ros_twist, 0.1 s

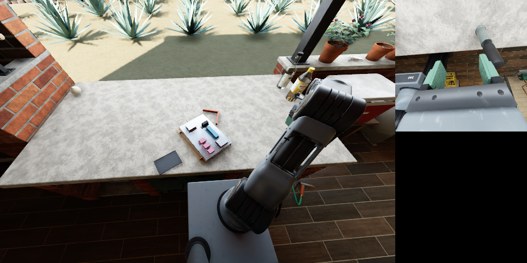R 416 -376 240, -13 -1 -99, 10 -99 -1, 70. Base. Head -4 54. Camera 13 162 764, 59 -4 -81, -7 -100 0

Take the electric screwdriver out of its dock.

twist: {linear: {x: -0.089, y: -0.175, z: 0.019}, angular: {x: -0.02, y: 0.07, z: -0.89}}
gripper: {position: 0.070}
cmd_vel: {linear: {x: 0.000, y: 0.000}, angular: {z: 0.00}}
head: {pan: 0.00, tilt: 0.00}
